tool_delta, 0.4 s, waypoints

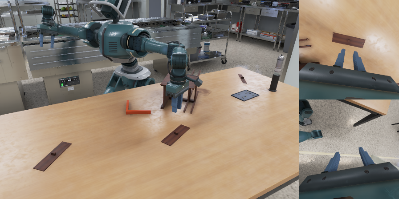R -650 349 1454, -10 95 -29, -60 -29 -74, 59. L 117 478 868, 1 100 1, -62 1 -79, 26. Base. Camera 621, 0 45 89, 100 0 0

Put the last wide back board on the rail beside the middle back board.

R500500500 L502497626499499499500 B500500500
